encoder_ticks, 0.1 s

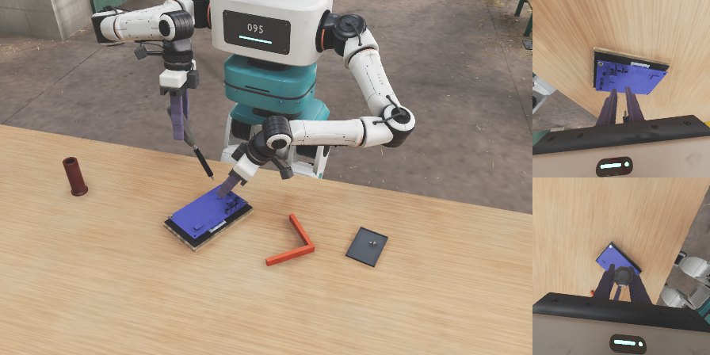R joints 95 20 -76 94 -92 102 -32, 475 -52 258, 14 1 -99, -96 -26 -14, 30. L joints 60 41 -66 101 -93 69 -36, 468 57 101, 4 -55 -83, 100 5 1, 20. Torso joints 336. Base. Camera 1254 525 893, -71 -31 -64, -41 91 1
3131,2276,1185,3117,1005,3213,1689,30,2735,2513,1296,3197,993,2834,1641,20,336,0,0,2048

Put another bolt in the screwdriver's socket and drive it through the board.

3155,2274,1155,3108,1016,3184,1632,0,2729,2515,1296,3192,991,2829,1678,20,337,0,0,2048
